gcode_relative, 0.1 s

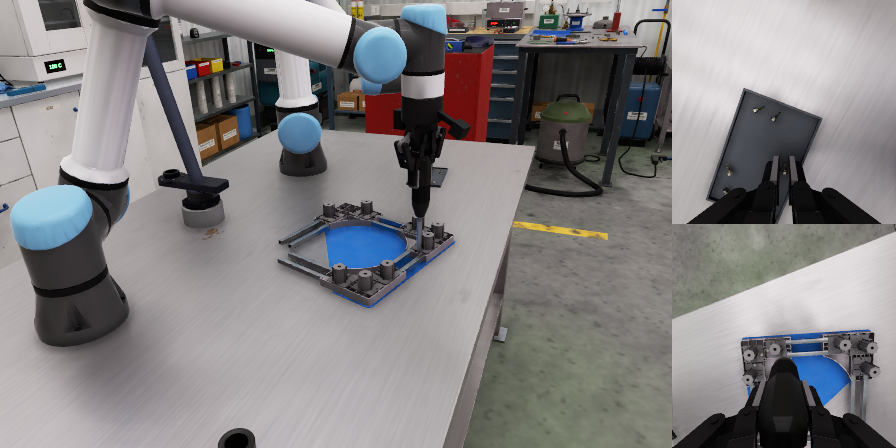R 548 2 945, 0 1 -100, -34 -94 -1, 34. L 423 449 803, 4 -4 -100, -90 -44 -1, 8. Camera 791 -895 1283, -39 81 -43, 91 41 -4

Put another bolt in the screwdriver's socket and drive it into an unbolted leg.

T1 G91 G1 X0.0 Y0.0 Z0.0 A0.0 B0.0 C0.0 S24.6
T2 G91 G1 X-1.0 Y0.2 Z-3.5 A0.0 B0.0 C0.0 S9.0
